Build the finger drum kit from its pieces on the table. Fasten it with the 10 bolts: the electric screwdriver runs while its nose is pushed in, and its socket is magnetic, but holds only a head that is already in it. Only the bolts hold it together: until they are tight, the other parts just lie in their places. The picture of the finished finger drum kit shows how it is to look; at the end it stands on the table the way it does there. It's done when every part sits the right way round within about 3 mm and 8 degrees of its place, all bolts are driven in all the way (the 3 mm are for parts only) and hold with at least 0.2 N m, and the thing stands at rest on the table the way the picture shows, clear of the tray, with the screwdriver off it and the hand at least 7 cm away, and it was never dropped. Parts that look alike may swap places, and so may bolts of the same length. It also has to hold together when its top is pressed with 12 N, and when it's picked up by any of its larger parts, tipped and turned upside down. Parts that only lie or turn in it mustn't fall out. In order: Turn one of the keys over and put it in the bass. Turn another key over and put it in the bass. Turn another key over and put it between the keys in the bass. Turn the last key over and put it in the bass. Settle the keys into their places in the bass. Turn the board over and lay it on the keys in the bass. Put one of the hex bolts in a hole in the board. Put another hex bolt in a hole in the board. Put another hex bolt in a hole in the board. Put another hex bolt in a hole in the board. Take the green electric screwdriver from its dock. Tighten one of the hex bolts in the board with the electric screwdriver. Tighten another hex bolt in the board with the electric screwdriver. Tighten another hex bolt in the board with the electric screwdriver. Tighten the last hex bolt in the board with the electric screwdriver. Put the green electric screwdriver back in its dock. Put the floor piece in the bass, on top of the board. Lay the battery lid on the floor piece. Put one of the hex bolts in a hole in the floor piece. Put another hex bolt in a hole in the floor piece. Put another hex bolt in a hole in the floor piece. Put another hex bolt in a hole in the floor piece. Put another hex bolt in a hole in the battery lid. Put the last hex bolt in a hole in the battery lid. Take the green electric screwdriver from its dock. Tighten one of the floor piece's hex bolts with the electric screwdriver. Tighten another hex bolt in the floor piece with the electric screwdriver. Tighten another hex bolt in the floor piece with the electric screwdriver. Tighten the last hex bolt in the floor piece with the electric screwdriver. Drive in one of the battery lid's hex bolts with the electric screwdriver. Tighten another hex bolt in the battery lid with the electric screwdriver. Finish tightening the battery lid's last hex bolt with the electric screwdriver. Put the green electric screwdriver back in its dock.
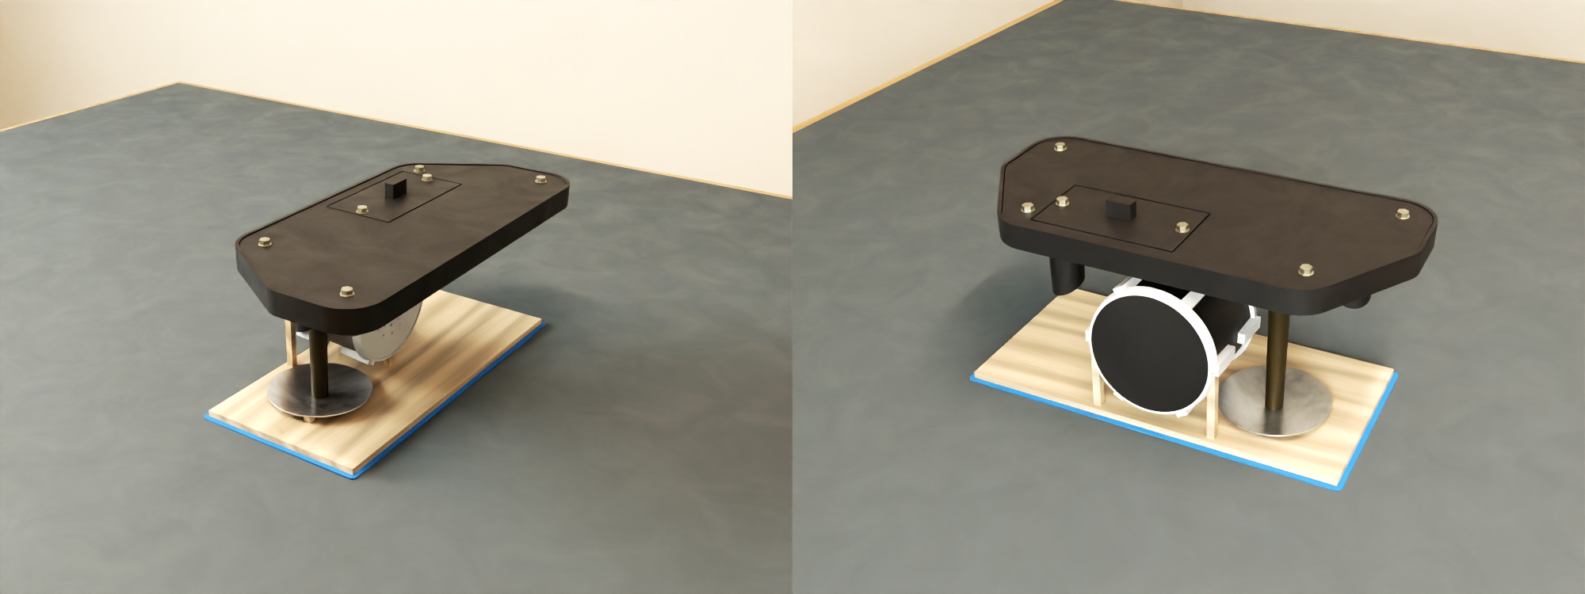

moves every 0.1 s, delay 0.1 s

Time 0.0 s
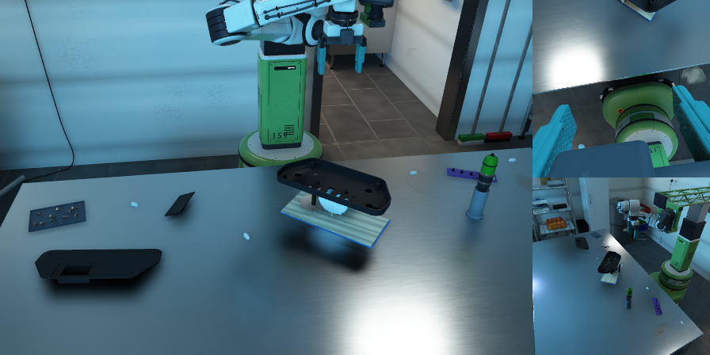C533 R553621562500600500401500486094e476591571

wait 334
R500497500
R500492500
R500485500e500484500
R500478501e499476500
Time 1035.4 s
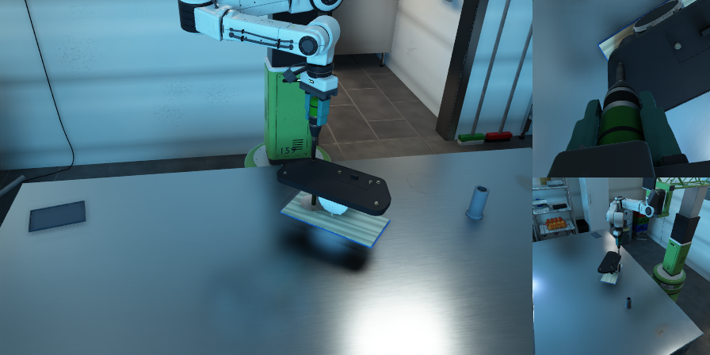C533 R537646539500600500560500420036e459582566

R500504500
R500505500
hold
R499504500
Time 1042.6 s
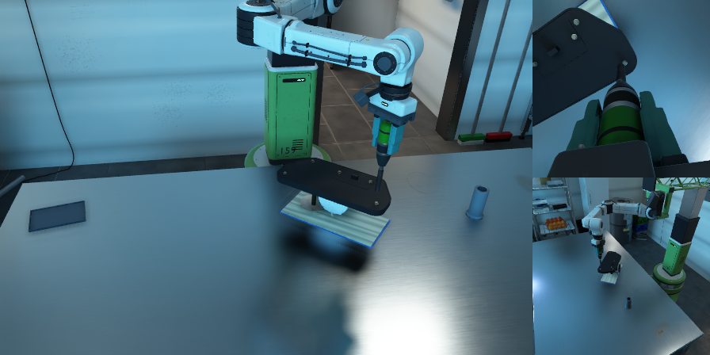C533 R572639488499600501560501420036e499578525

hold
hold
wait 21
R500499500
R499503499
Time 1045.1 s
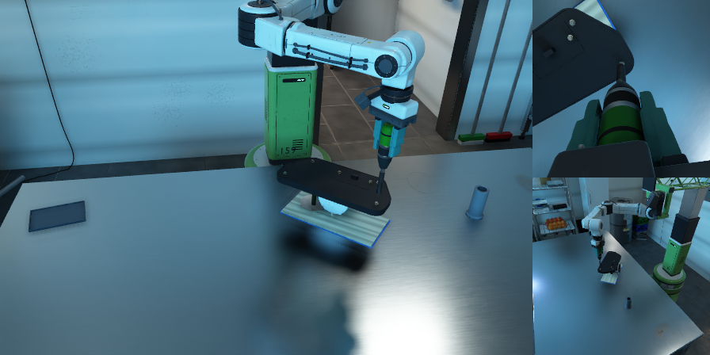C533 R573640488500600500560500420036e499578525

R498507498
R497509498
R498509499
R499508500
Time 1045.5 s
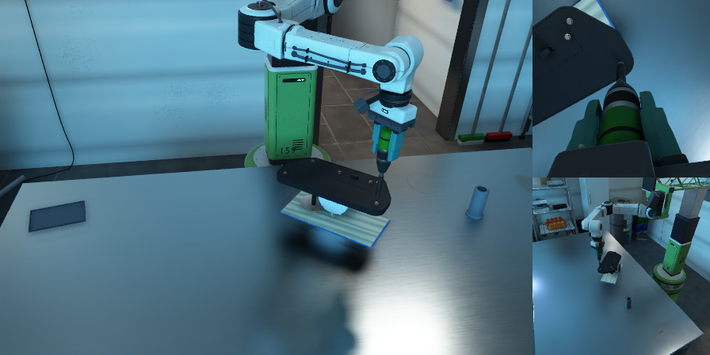C533 R572644487500600500560501420036e499581526

R499506500
R500503500
R500500500
hold
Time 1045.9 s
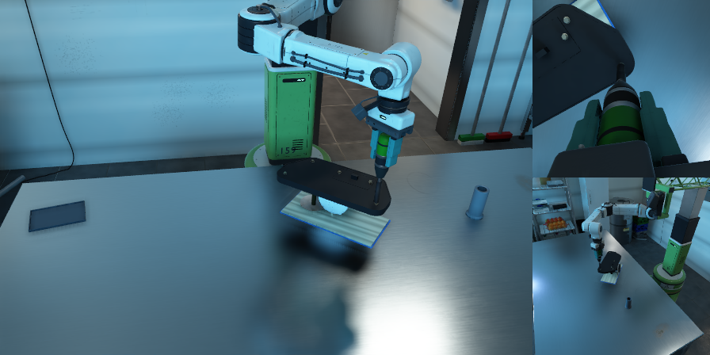C533 R572646487500600500560501420036e499582526

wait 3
R500500500
R501501500
R501502501
hold
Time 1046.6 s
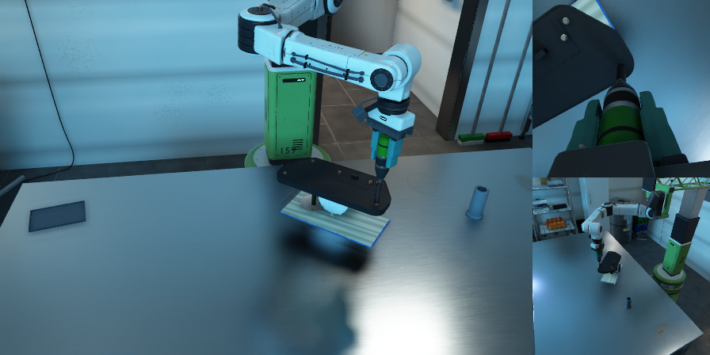C533 R572647487500600500560501420036e499582526

R500501501
hold
R500502501
R500503500
R500504500
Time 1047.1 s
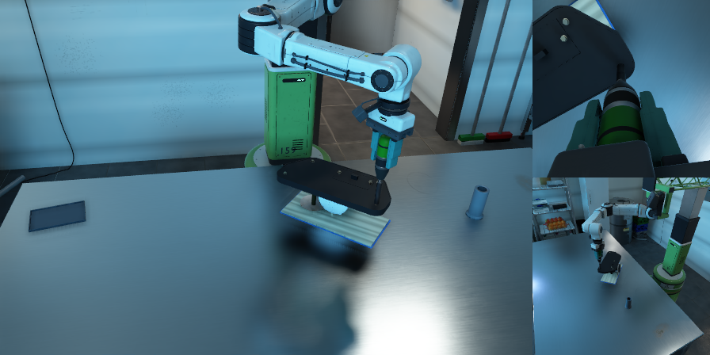C533 R572647487500600500560501420036e499582526

R500504500
R499504501
hold
R500504500
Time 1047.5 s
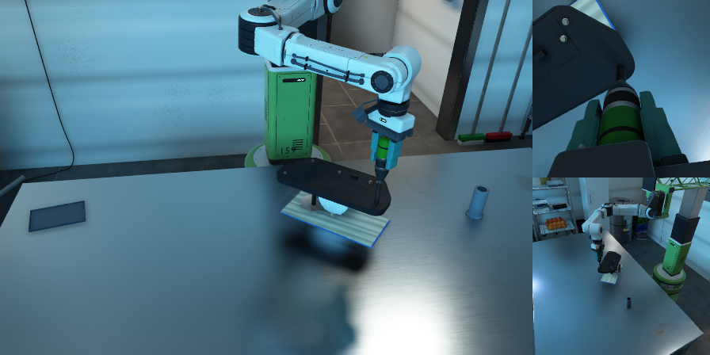C533 R572648487500600500560500420036e499583526

R500504500500500500500
hold
hold
R500504501
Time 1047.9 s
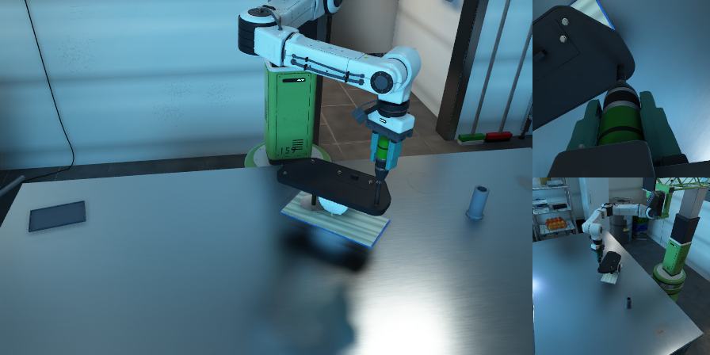C533 R572648487500600500560500420036e499583526

hold
R500504500
R500504500
hold
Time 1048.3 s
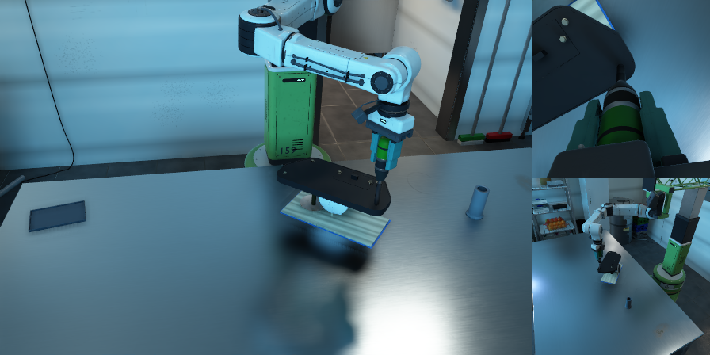C533 R572648487500600500560500420036e499583526

R500504500
R500505500
hold
hold
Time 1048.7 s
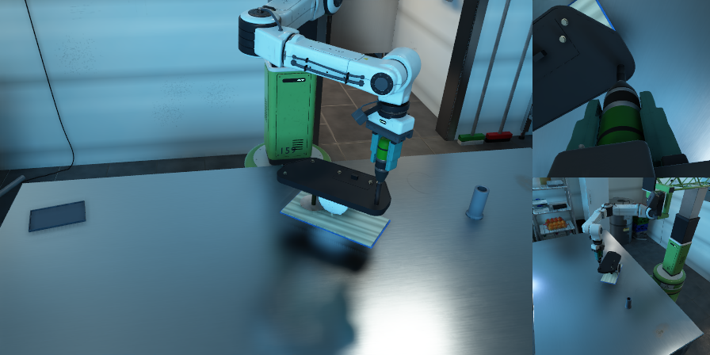C533 R572649487499600500560500420036e499583526

R500505500
hold
R500505500
hold
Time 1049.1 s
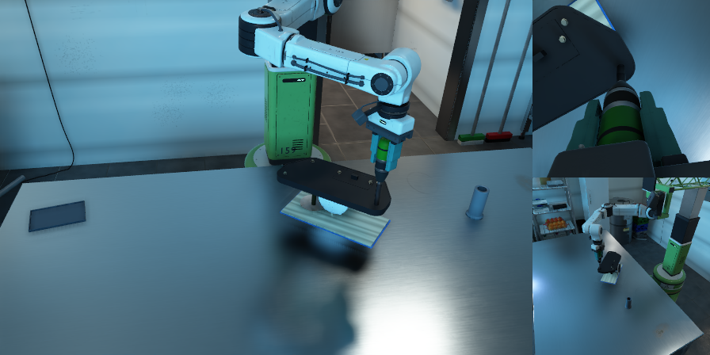C533 R572649487499600500560501420036e499583526

R500505500
hold
hold
hold
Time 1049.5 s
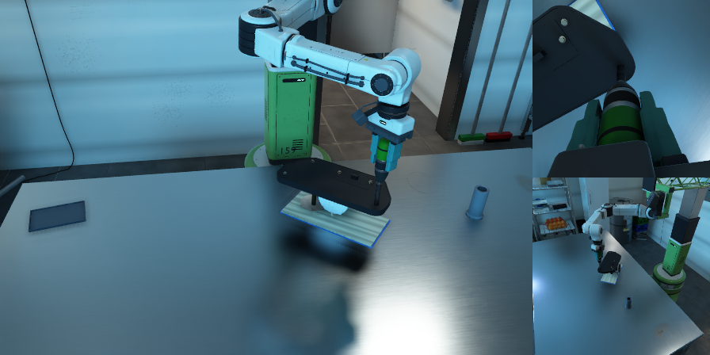C533 R572649487499600500560501420036e499583526

hold
hold
hold
hold
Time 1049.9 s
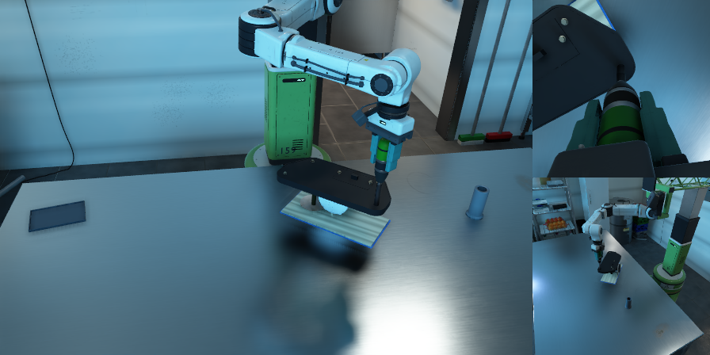C533 R572649487499600500561500420036e499583526

hold
hold
hold
hold
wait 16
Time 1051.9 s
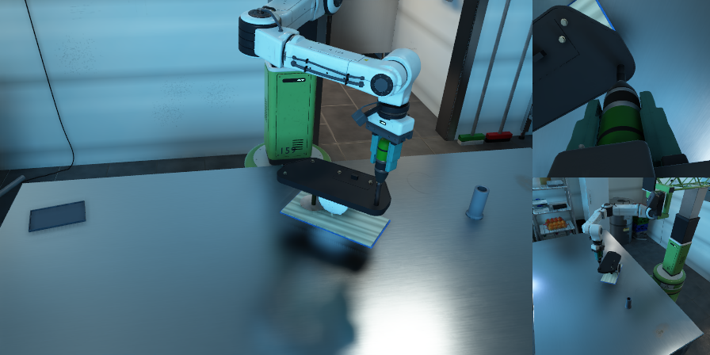C533 R572649487499600500560501420036e499583526

hold
hold
hold
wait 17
R500501500
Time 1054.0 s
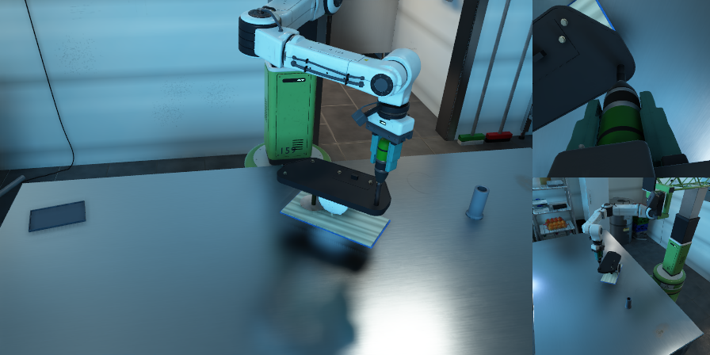C533 R572649487499600500560501420036e499583526

R500495500
R501487504
R502480511
R505477523
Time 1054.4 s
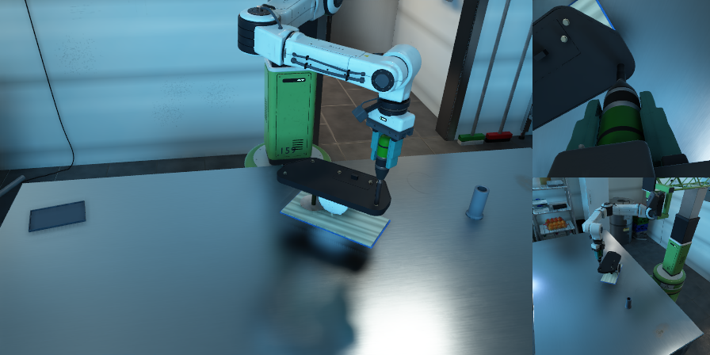C533 R572645489500600500560500420036e498581526

R508483534
R510491540
R510498540
R508504533
